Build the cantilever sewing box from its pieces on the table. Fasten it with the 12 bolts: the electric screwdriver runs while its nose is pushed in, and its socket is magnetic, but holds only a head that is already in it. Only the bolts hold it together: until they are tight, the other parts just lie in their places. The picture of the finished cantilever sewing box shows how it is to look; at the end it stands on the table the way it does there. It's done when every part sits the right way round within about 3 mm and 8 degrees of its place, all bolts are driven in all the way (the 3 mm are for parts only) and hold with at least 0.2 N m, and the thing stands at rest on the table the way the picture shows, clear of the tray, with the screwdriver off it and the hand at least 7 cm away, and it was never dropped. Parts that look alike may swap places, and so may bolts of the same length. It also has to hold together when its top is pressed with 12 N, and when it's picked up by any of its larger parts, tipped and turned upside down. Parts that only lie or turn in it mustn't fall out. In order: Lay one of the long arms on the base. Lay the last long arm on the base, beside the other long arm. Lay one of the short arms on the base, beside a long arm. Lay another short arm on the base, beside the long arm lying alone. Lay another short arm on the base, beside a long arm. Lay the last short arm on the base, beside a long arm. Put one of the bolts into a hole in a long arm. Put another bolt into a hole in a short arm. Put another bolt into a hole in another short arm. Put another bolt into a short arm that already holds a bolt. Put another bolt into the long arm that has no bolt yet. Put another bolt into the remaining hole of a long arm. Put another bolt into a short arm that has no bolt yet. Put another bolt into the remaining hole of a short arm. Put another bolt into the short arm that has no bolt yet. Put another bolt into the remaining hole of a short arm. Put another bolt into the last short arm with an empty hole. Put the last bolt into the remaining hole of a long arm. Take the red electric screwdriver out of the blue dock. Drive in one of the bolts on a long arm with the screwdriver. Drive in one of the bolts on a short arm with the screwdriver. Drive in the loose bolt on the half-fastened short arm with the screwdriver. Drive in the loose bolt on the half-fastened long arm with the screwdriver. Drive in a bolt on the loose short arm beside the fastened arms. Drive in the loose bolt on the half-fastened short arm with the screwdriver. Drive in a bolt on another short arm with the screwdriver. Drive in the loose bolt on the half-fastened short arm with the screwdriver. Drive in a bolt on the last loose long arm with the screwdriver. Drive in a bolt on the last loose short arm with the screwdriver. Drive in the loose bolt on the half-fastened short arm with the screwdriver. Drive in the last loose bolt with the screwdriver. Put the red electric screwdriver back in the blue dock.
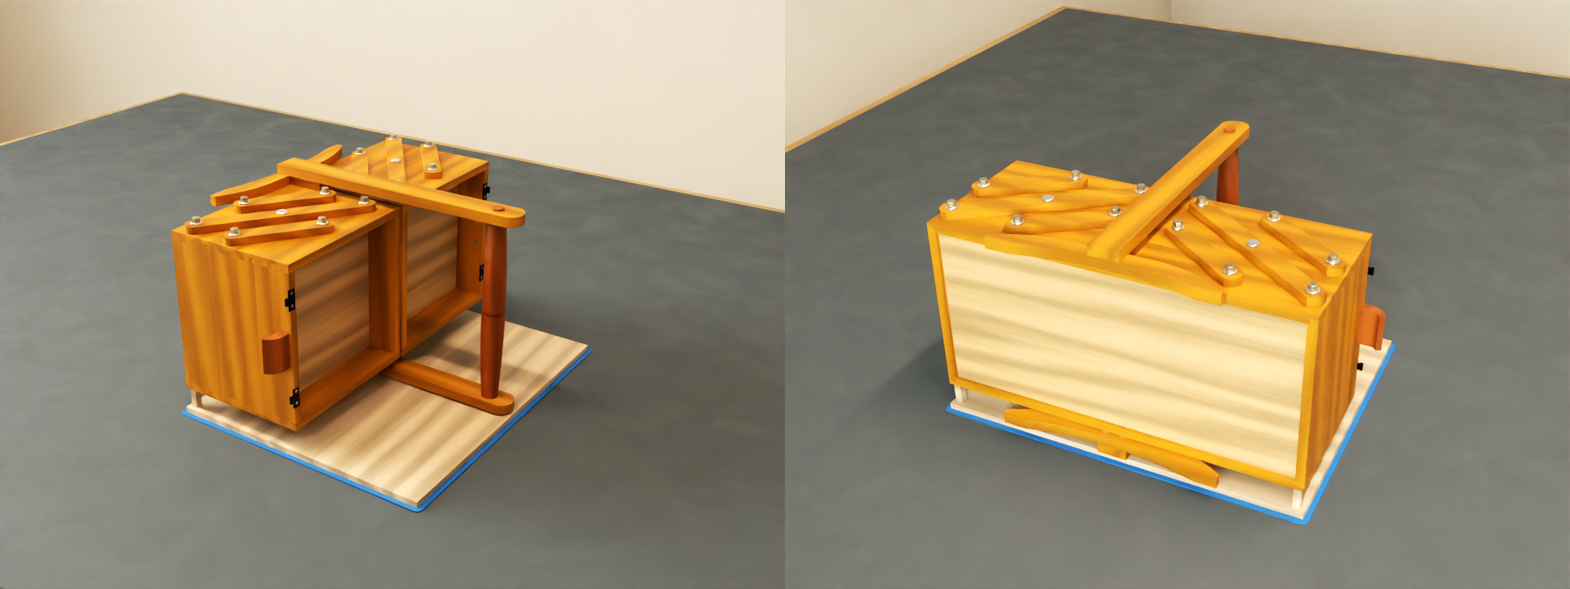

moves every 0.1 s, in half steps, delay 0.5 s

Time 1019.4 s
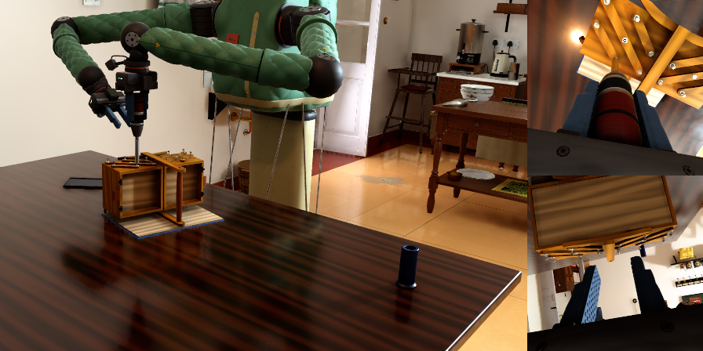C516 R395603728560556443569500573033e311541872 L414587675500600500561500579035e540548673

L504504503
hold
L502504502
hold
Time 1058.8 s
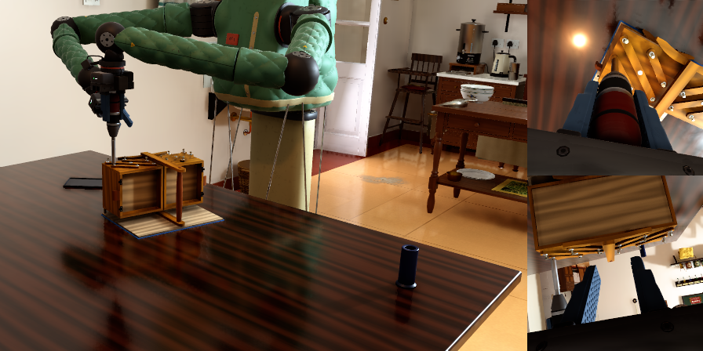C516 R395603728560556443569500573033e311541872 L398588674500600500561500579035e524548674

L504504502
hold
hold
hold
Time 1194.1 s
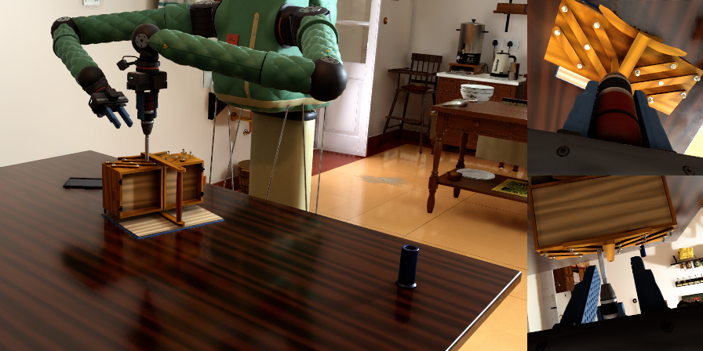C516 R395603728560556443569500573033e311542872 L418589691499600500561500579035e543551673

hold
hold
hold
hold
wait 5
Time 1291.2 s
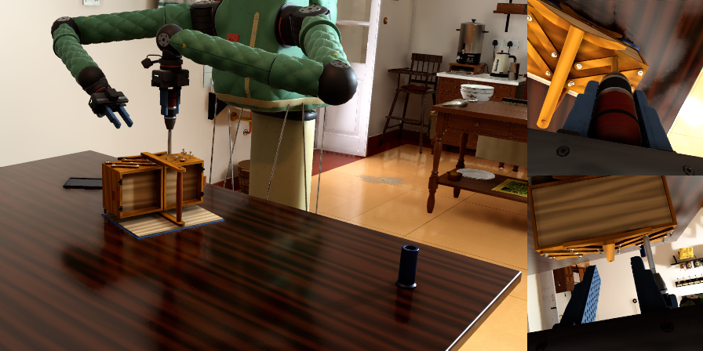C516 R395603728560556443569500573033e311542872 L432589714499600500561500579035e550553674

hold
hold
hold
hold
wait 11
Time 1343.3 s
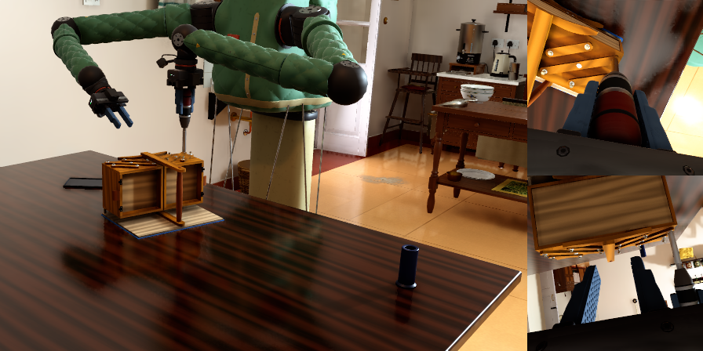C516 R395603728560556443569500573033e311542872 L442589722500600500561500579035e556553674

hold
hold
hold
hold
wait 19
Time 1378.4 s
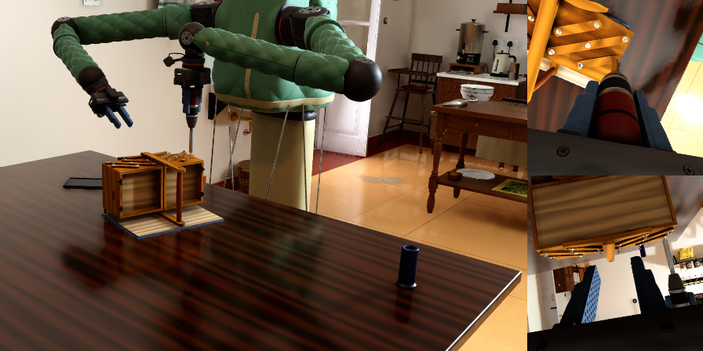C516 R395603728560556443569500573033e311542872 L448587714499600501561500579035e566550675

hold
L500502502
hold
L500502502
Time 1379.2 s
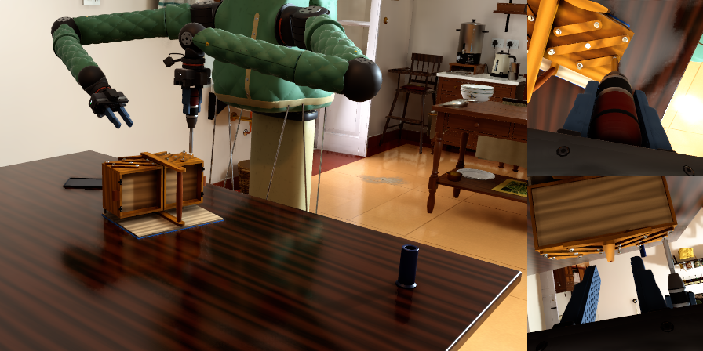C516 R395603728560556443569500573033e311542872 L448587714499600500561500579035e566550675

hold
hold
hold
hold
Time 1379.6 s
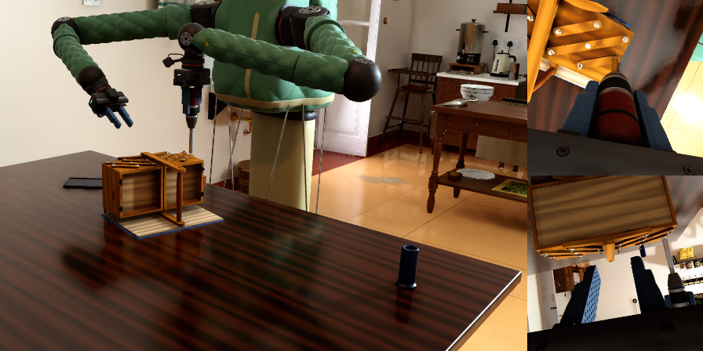C516 R395603728560556443569500573033e311542872 L448587714500600501561500579035e566550675

hold
L502504502
hold
hold
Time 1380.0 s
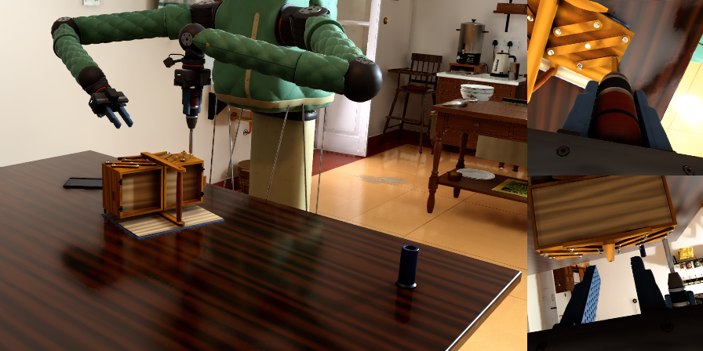C516 R395603728560556443569500573033e311542872 L448588714499600501561500579035e566550675

hold
hold
L502504502
hold
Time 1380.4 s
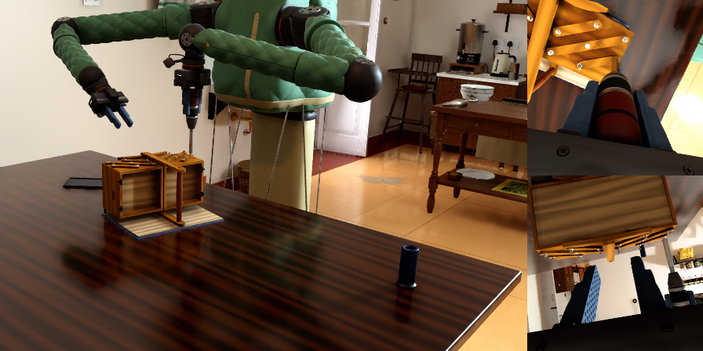C516 R395603728560556443569500573033e311542872 L448588714499600501561500579035e566550675

hold
L502502500
hold
hold
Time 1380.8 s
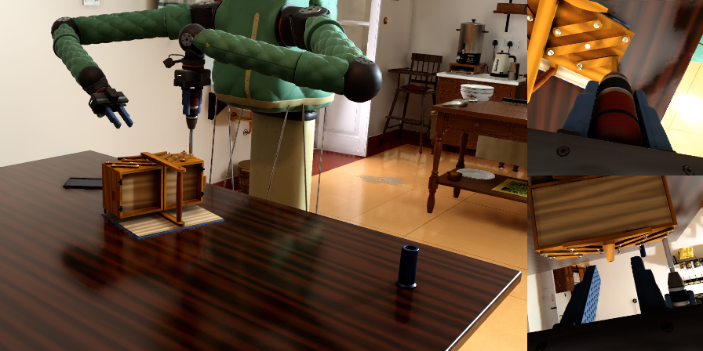C516 R395603728560556443569500573033e311542872 L448588714499600500561500579035e566551675

L504504502
hold
L502502502
L502502502
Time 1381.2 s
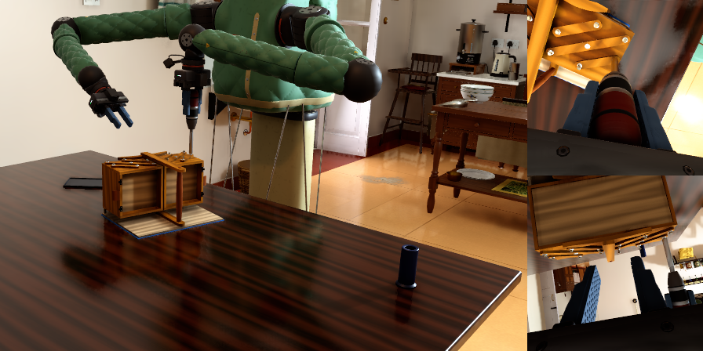C516 R395603728560556443569500573033e311542872 L448588714499600501561500579035e566551675

hold
L502504502
hold
hold
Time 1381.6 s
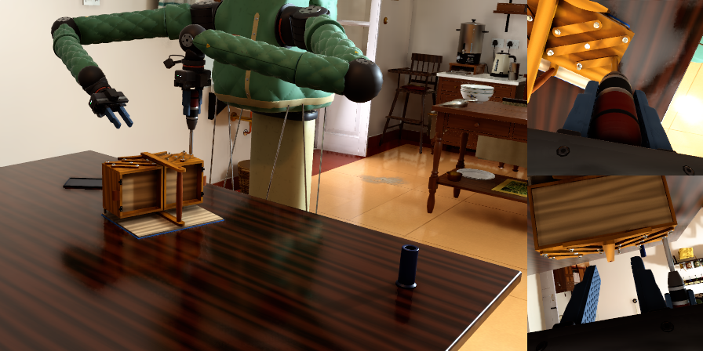C516 R395603728560556443569500573033e311542872 L448588714499600501561500579035e567551675

hold
L502504502
hold
hold
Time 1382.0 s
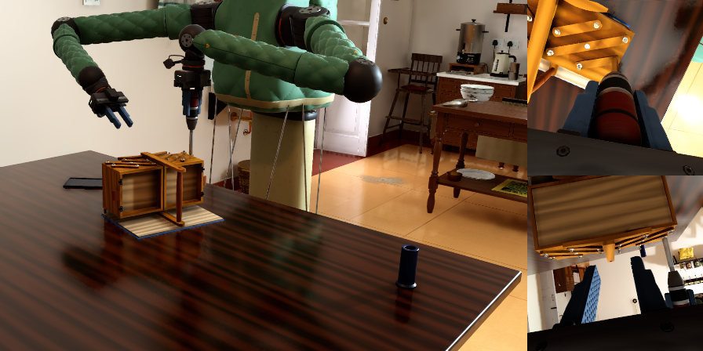C516 R395603728560556443569500573033e311542872 L448589714499600500561500579035e566551675

L500502502
hold
L502502502
hold
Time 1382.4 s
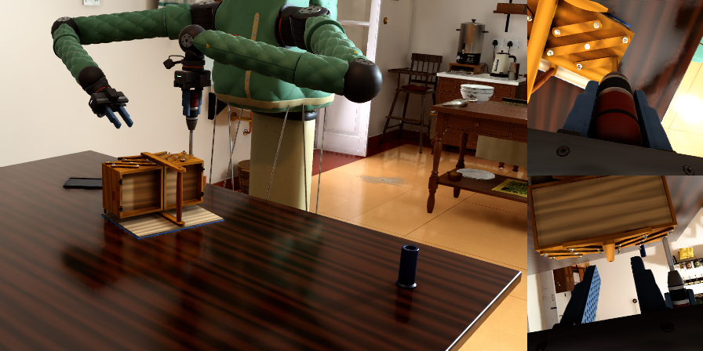C516 R395603728560556443569500573033e311542872 L448589714499600500561500579035e566551675

L502504502
hold
hold
hold
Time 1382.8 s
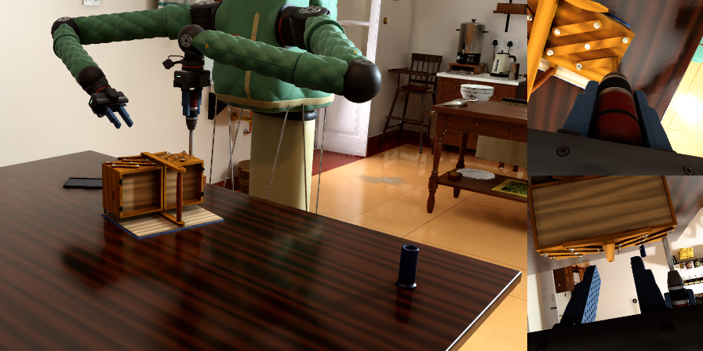C516 R395603728560556443569500573033e311542872 L447589714500600500560500580035e566551675

hold
hold
hold
hold
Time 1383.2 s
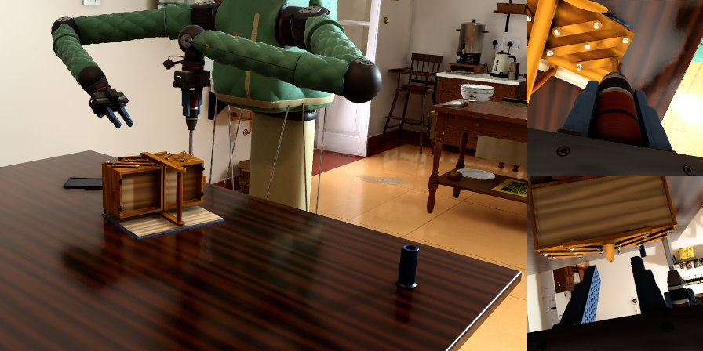C516 R395603728560556443569500573033e311542872 L448589714499600500561500579035e566551675

hold
hold
hold
hold
hold
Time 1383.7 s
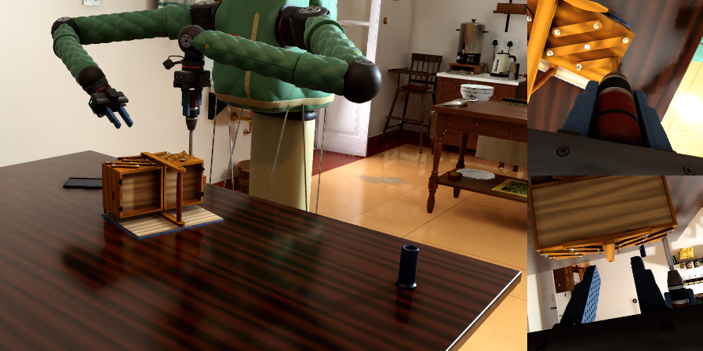C516 R395603728560556443569500573033e311542872 L448589714499600500561500579035e566551675

hold
hold
hold
hold
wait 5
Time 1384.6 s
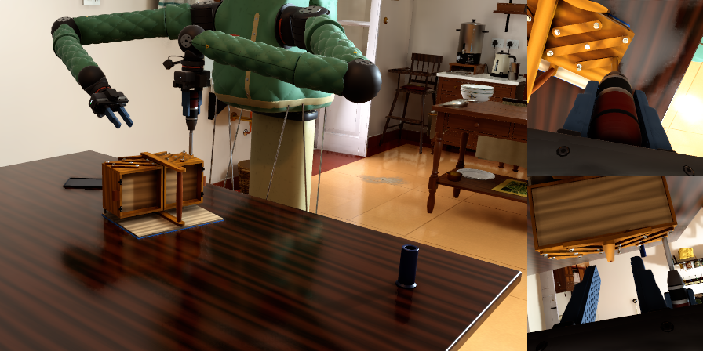C516 R395603728560556443569500573033e311542872 L448589714499600500561500579035e566551675

hold
hold
hold
hold
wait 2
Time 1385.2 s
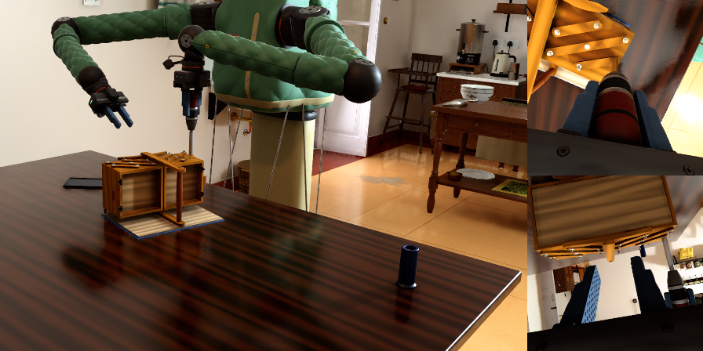C516 R395603728560556443569500573033e311542872 L448589714499600500561500579035e566551675

hold
hold
hold
hold
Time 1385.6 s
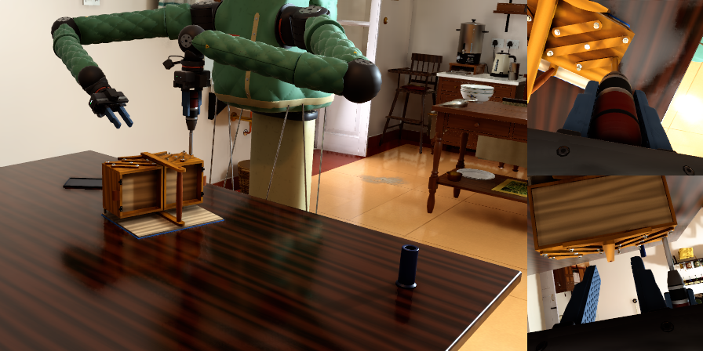C516 R395603728560556443569500573033e311542872 L448589714499600500561500579035e566551675

hold
hold
hold
hold
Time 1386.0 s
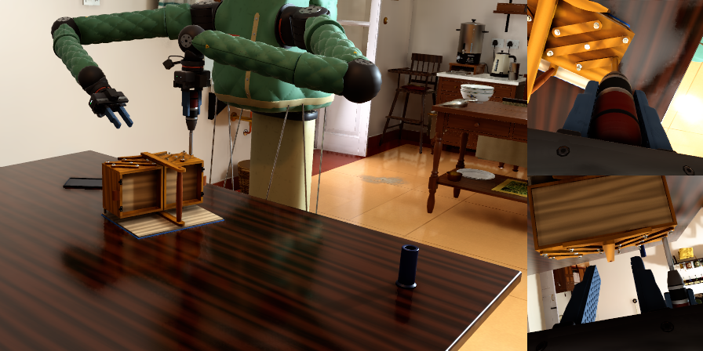C516 R395603728560556443569500573033e311542872 L448589714499600500561500579035e566551675

hold
hold
hold
hold
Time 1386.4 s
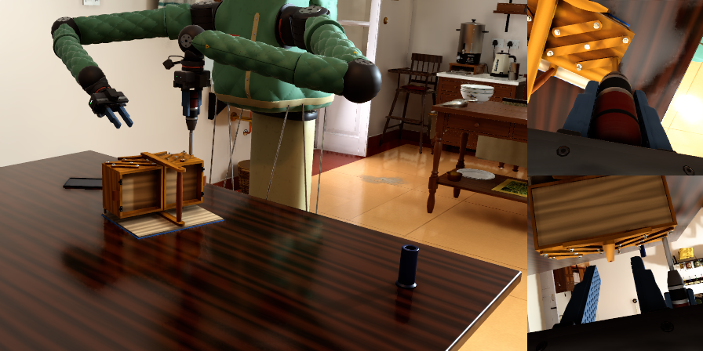C516 R395603728560556443569500573033e311542872 L448589714499600500561500579035e566551675

hold
hold
hold
hold
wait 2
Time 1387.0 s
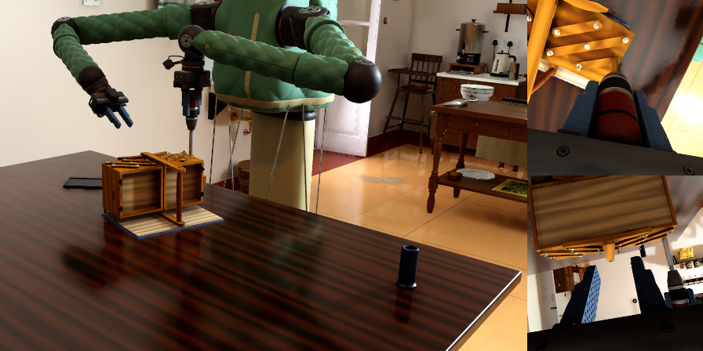C516 R395603728560556443569500573033e311542872 L448589714499600500561500579035e566551675

hold
hold
hold
hold
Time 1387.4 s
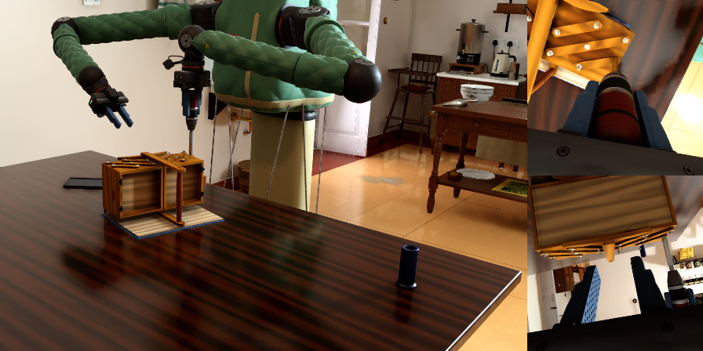C516 R395603728560556443569500573033e311542872 L448589714499600500561500579035e566551675

hold
hold
hold
hold
hold
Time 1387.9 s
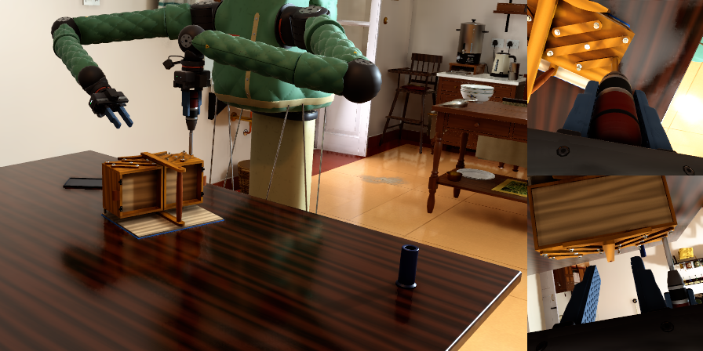C516 R395603728560556443569500573033e311542872 L448589714499600500561500579035e566551675

hold
hold
hold
hold
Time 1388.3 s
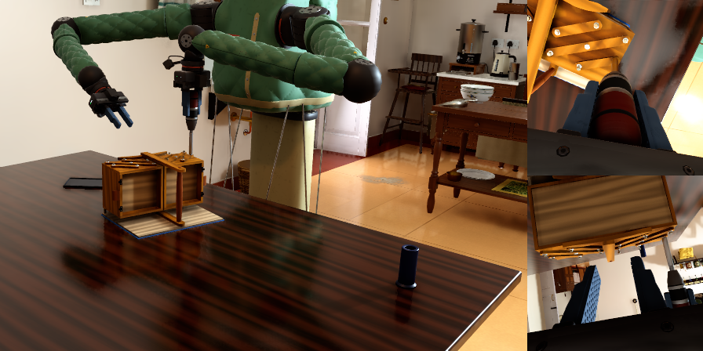C516 R395603728560556443569500573033e311542872 L448589714499600500561500579035e566551675

hold
hold
hold
hold
hold
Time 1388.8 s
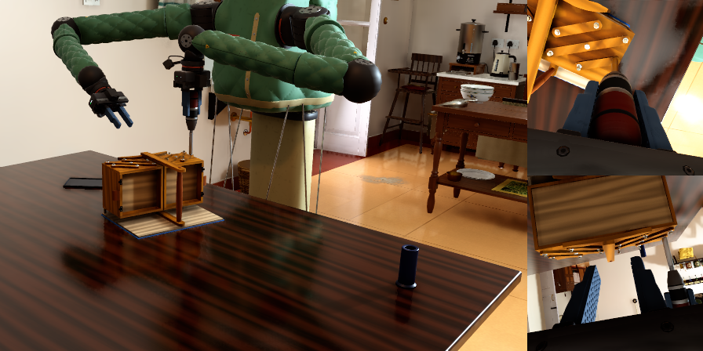C516 R395603728560556443569500573033e311542872 L448589714499600500561500579035e566551675

hold
hold
hold
hold
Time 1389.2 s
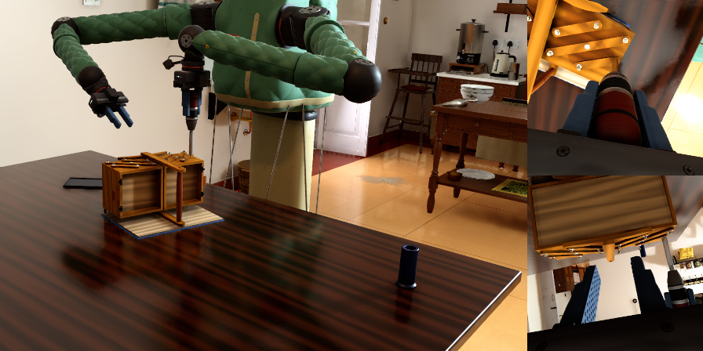C516 R395603728560556443569500573033e311542872 L448589714499600500561500579035e566551675

hold
hold
hold
hold
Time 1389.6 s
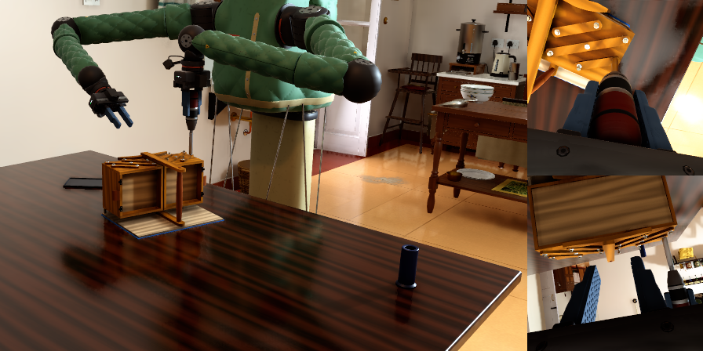C516 R395603728560556443569500573033e311542872 L448589714499600500561500579035e566551675

hold
hold
hold
hold
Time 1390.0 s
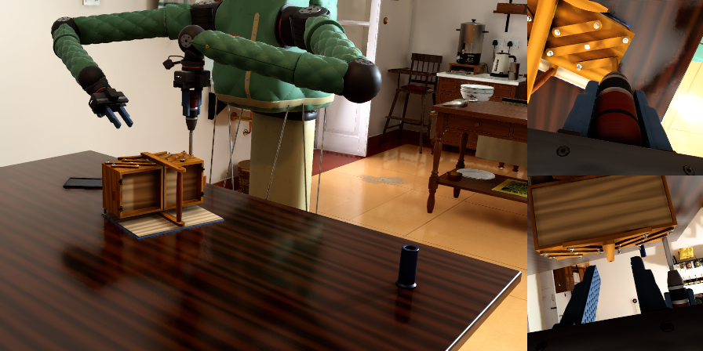C516 R395603728560556443569500573033e311542872 L448589714499600500561500579035e566551675

hold
hold
hold
hold
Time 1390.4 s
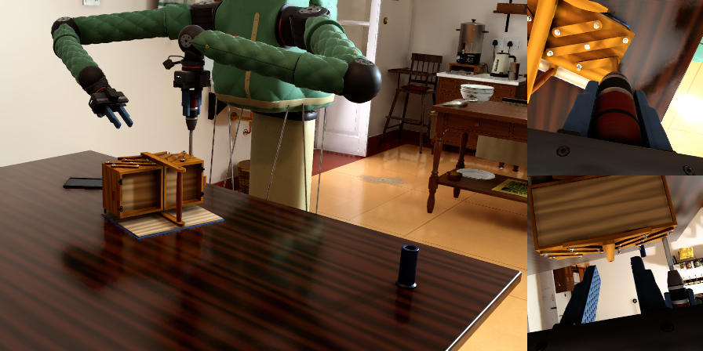C516 R395603728560556443569500573033e311542872 L448589714499600500561500579035e566551675

hold
hold
hold
hold
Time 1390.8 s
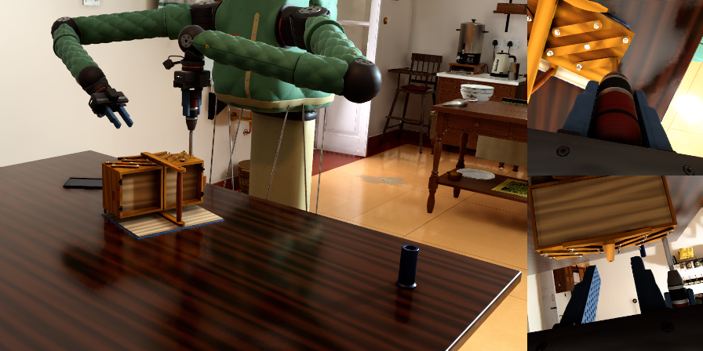C516 R395603728560556443569500573033e311542872 L448589714499600500561500579035e566551675

hold
hold
hold
hold
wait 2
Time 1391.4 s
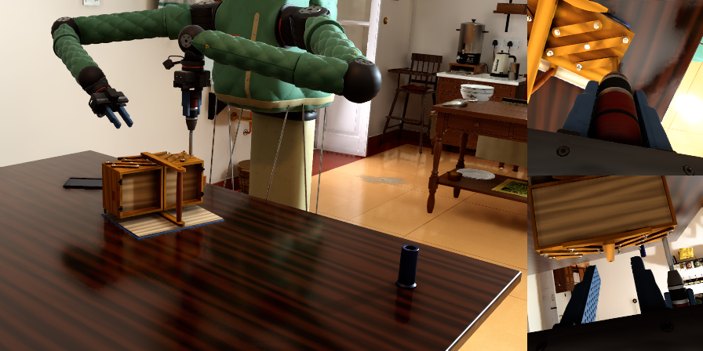C516 R395603728560556443569500573033e311542872 L448589714499600500561500579035e566551675

hold
hold
hold
hold
hold
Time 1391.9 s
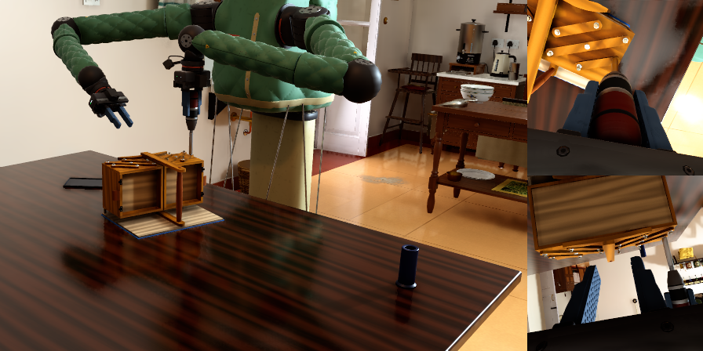C516 R395603728560556443569500573033e311542872 L448589714499600500561500579035e566551675

hold
hold
hold
hold
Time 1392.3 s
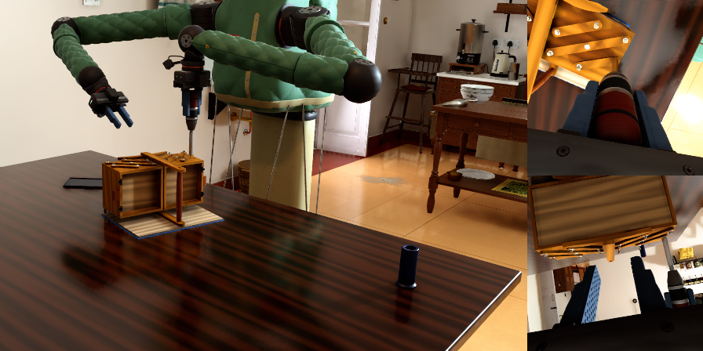C516 R395603728560556443569500573033e311542872 L448589714499600500561500579035e566551675

hold
hold
hold
hold
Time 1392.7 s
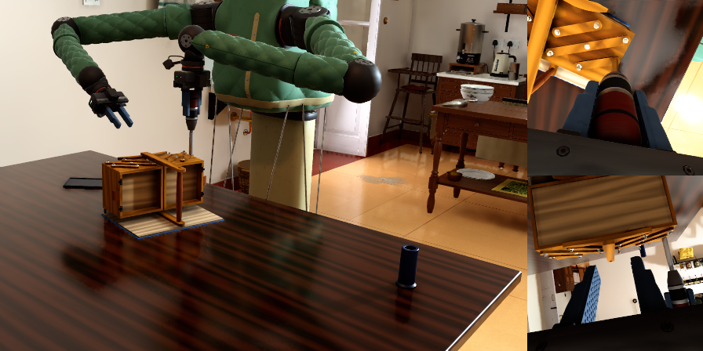C516 R395603728560556443569500573033e311542872 L448589714499600500561500579035e566551675

hold
hold
hold
hold
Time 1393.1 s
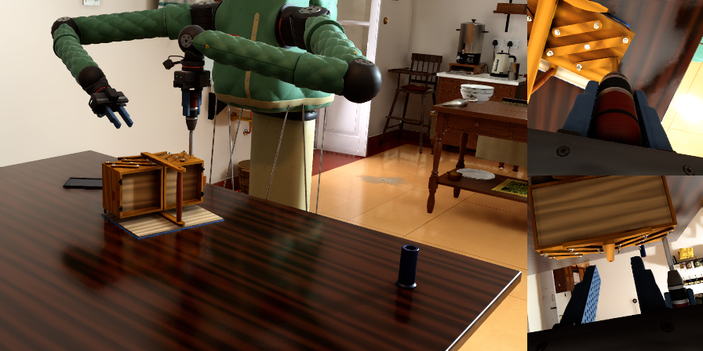C516 R395603728560556443569500573033e311542872 L448589714499600500561500579035e566551675

hold
hold
hold
hold
hold
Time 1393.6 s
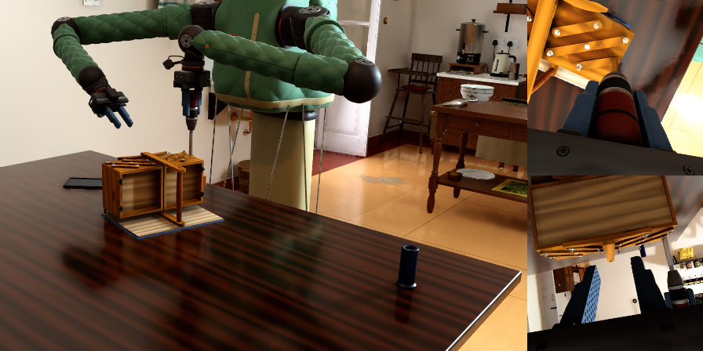C516 R395603728560556443569500573033e311542872 L448589714499600500561500579035e566551675

hold
hold
hold
hold
hold
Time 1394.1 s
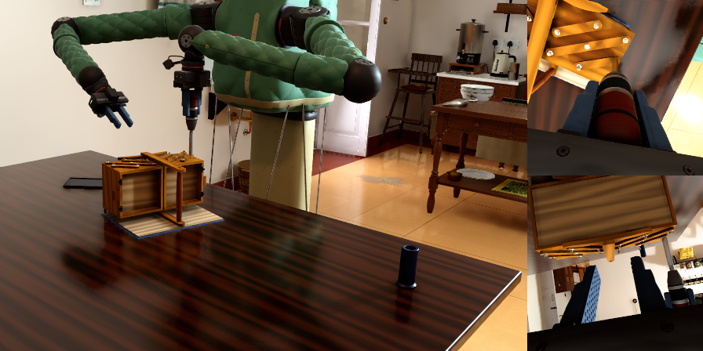C516 R395603728560556443569500573033e311542872 L448589714499600500561500579035e566551675

hold
hold
hold
hold
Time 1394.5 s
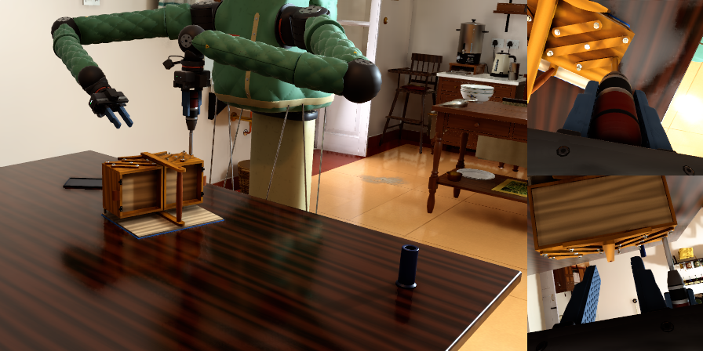C516 R395603728560556443569500573033e311542872 L448589714499600500561500579035e566551675

hold
hold
hold
hold
hold
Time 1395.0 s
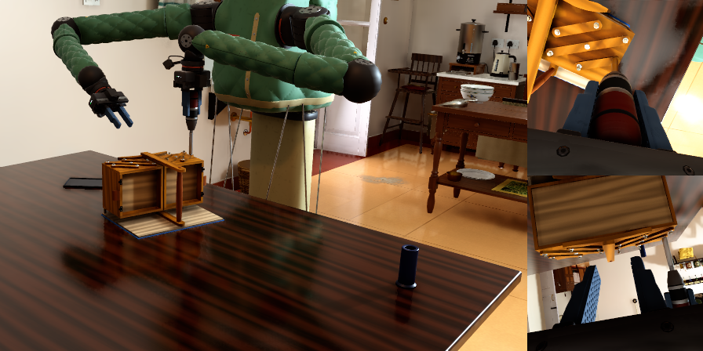C516 R395603728560556443569500573033e311542872 L448589714499600500561500579035e566551675

hold
hold
hold
hold
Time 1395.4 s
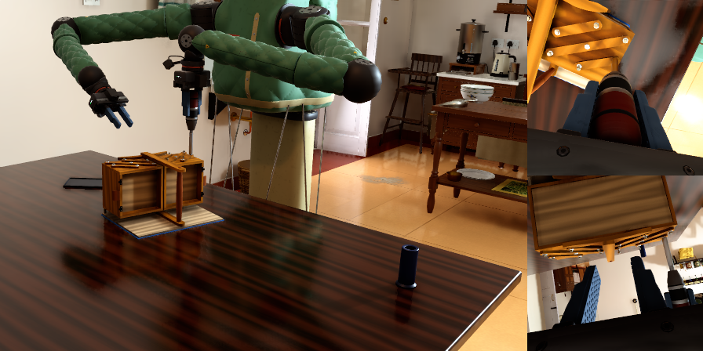C516 R395603728560556443569500573033e311542872 L448589714499600500561500579035e566551675

hold
hold
hold
hold
hold
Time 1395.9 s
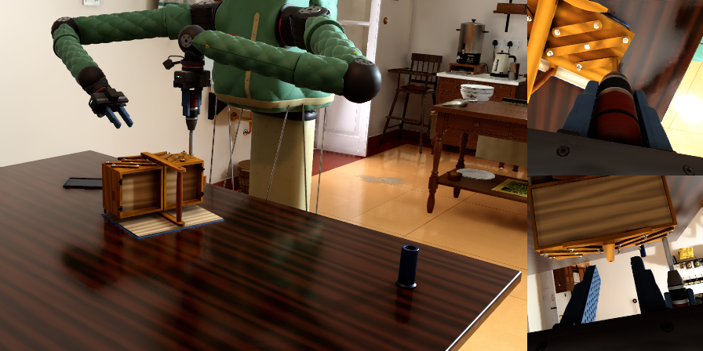C516 R395603728560556443569500573033e311542872 L448589714499600500561500579035e566551675

hold
hold
hold
hold
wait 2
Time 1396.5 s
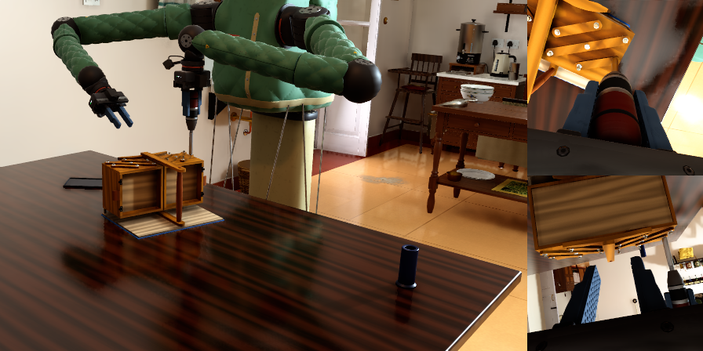C516 R395603728560556443569500573033e311542872 L448589714499600500561500579035e566551675

hold
hold
hold
hold
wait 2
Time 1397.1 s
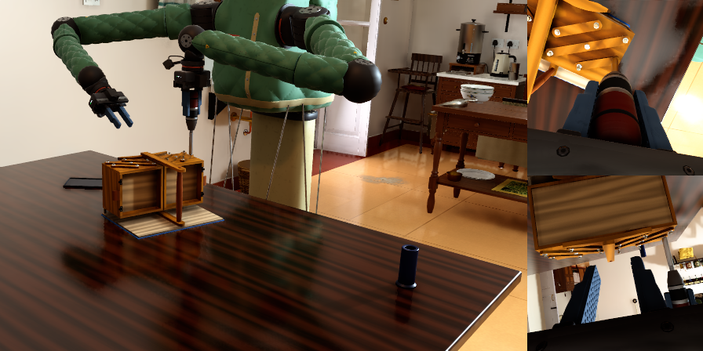C516 R395603728560556443569500573033e311542872 L448589714499600500561500579035e566551675

hold
hold
hold
hold
hold
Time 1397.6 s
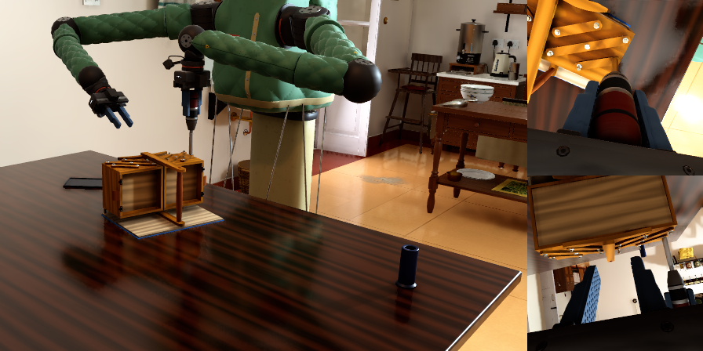C516 R395603728560556443569500573033e311542872 L448589714499600500561500579035e566551675

hold
hold
hold
hold
